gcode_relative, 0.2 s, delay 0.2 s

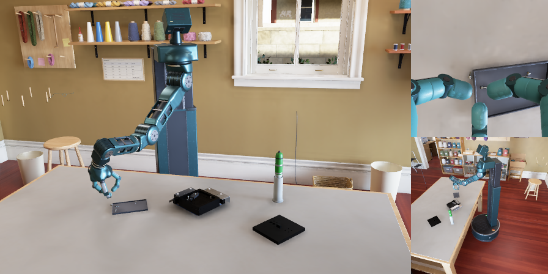R 387 -387 817, -12 26 -96, 58 80 15, 20, tips 0 -18 136, 16 9 136, -16 9 136. Base. Camera 1959 -369 1548, -92 24 -30, 26 96 -3

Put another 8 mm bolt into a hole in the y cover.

G91 G1 X-0.2 Y-0.4 Z-4.5 A0.0 B0.0 C0.0 S20.1
